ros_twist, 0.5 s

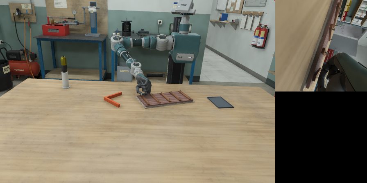R 544 -322 32, 83 -32 -46, 36 93 -1, 0, tips 18 39 106, 19 52 108, 6 44 71, -10 41 63, -22 40 57. Base. Camera 1686 -368 527, -92 2 -38, 0 100 4

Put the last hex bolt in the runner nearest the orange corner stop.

twist: {linear: {x: 0.001, y: -0.001, z: 0.014}, angular: {x: 0.00, y: 0.00, z: 0.00}}
gripper: {position: 0.000}
thumb: {thumb_x: 0.000, thumb_y: 0.000, thumb_z: 0.000}
index: {index_x: 0.000, index_y: 0.000, index_z: 0.000}
middle: {middle_x: 0.000, middle_y: 0.000, middle_z: 0.000}
ring: {ring_x: 0.000, ring_y: 0.000, ring_z: 0.000}
little: {little_x: 0.000, little_y: 0.000, little_z: 0.000}
cmd_vel: {linear: {x: 0.000, y: 0.000}, angular: {z: 0.000}}
